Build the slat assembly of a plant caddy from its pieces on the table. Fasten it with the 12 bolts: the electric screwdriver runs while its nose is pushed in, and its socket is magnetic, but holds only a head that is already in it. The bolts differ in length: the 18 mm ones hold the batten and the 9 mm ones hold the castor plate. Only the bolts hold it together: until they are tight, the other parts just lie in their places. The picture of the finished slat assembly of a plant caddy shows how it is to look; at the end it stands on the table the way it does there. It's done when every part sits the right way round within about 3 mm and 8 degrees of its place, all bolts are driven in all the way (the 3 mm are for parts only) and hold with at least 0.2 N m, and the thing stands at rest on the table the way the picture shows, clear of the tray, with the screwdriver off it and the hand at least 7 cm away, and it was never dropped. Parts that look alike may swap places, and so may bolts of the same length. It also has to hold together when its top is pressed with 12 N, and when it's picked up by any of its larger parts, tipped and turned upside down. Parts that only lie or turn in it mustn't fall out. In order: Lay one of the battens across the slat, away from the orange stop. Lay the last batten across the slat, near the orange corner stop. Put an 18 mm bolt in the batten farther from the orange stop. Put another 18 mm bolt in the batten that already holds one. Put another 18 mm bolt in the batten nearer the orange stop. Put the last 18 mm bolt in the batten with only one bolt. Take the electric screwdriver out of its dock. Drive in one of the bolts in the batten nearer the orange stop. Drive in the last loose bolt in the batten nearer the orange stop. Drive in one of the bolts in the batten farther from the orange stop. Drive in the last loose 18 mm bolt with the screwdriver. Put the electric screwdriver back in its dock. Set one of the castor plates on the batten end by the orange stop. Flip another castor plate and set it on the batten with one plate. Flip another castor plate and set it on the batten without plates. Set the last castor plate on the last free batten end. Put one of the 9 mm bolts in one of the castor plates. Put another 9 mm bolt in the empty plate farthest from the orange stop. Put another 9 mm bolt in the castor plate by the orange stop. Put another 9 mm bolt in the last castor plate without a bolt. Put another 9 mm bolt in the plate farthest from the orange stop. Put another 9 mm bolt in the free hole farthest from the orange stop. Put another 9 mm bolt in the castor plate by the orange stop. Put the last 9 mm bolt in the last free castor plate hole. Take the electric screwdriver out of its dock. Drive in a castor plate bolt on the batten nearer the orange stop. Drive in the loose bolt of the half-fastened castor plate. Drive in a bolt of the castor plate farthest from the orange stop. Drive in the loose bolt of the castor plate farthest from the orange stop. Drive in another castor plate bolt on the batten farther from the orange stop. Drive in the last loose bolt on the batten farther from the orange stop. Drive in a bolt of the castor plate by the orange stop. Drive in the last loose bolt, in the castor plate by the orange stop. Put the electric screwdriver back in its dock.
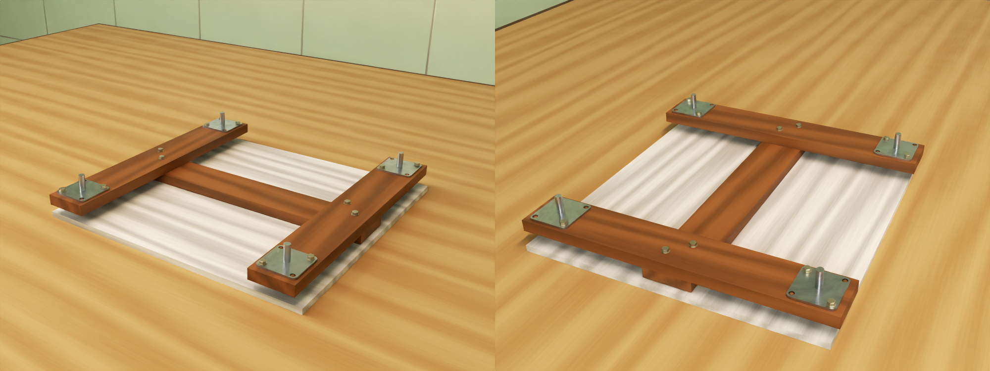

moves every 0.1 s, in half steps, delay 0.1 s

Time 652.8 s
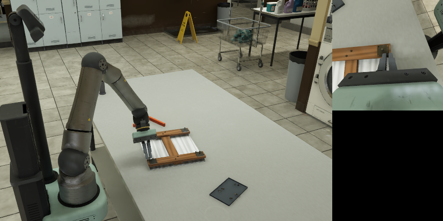C527 R481719557523579442404506471006e430602550

R500502500
R498502501
R498502501
hold
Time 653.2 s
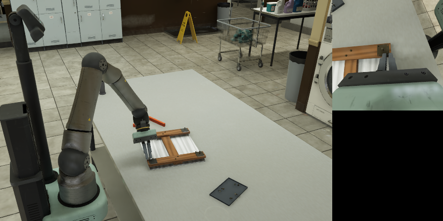C527 R481719557523579442404506471006e430602551

R501502502
R499502503
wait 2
R499502503
hold
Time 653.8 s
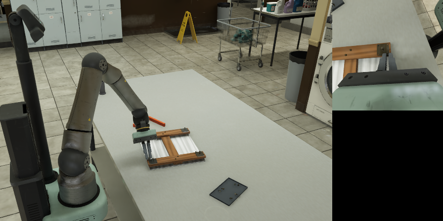C527 R481719557523579442404506471006e430602551

hold
R499502503505500502500
R499502503516500505500
R499500503524500507500
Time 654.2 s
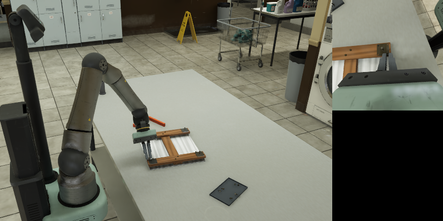C527 R481720557522580444404506471006e430601549

R501502502527500508500
R500502500526500507500
R500502500526500507500
R500500500520500508500
